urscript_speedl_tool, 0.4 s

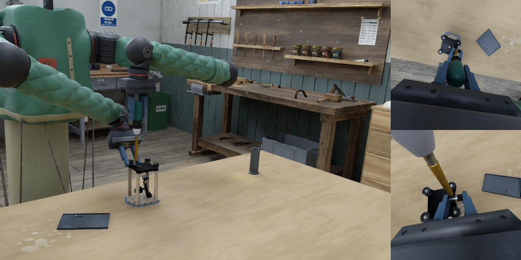R -194 439 1280, 41 64 -65, -83 -3 -55, 30. L -179 270 1276, -2 100 0, -77 -1 -64, 34. Camera 1344, 1 24 97, 100 -5 0

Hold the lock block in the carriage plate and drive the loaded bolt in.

speedl(in_tool([0.000, 0.000, 0.000, 0.00, 0.00, 0.00]), a=5) # right
rq_move(254) # right
speedl(in_tool([-0.001, 0.001, 0.013, 0.00, 0.00, 0.00]), a=5) # left
rq_move(199) # left
